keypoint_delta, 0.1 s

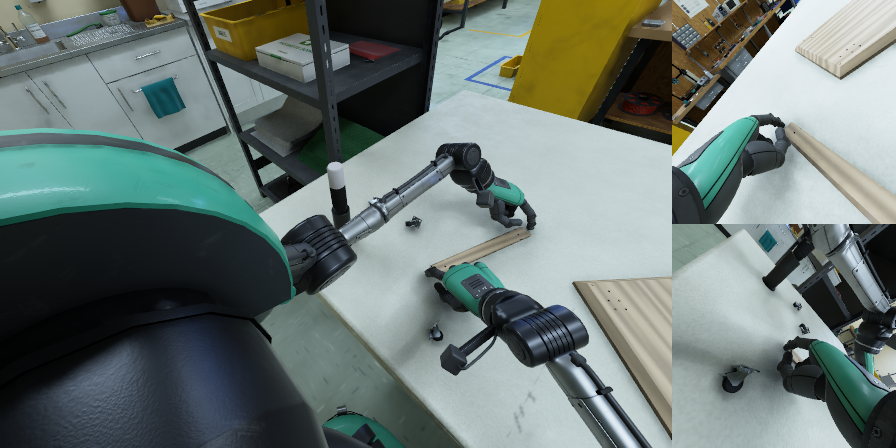R 172 523 266, 12 96 24, -38 -18 91, 0, tips 32 78 94, 30 113 119, 5 41 64, -10 38 58, -22 37 55. L 315 519 438, 8 100 -5, -100 8 -1, 0, tips 32 -78 94, 28 -110 120, 5 -40 64, -10 -37 59, -22 -37 54. Base. Head 50 42. Camera 520, -8 73 68, 99 11 0

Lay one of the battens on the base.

R502498501500501500500501500t500500500i501500501m500499501r500500500l500500500 L497501498500501500500501500t500500500i500501501m500500500r500500500l500500501 B500500500 E500500
